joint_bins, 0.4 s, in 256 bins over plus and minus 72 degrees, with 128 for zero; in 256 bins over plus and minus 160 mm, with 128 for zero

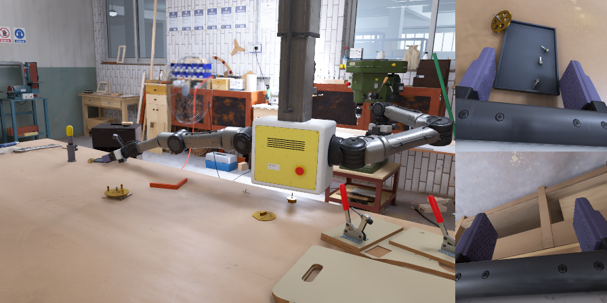R joints 109 53 -93 108 109 -99 77, 468 -262 172, -8 3 -100, -34 -94 0, 93. L joints 12 88 -89 18 80 -15 -89, 36 1082 28, -19 92 -34, 98 20 0, 78. Torso joints 116. Base. Camera -1530 -545 557, 85 47 -22, 49 -87 1

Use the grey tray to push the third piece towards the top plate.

128 128 128 128 128 128 128 252 125 136 121 146 102 129 165 184 128 128 128 128
